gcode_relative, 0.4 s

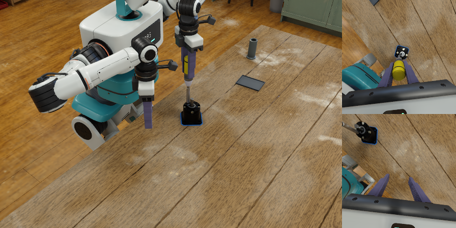R 318 -273 177, 0 0 -100, 52 -85 0, 70. L 336 -19 218, 1 1 -100, 82 -57 1, 34. Base. Camera 850 -1059 982, -38 67 -64, 87 49 0

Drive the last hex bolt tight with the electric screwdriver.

T2 G91 G1 X6.4 Y16.5 Z-2.7 A0.0 B0.0 C0.0 S0.0
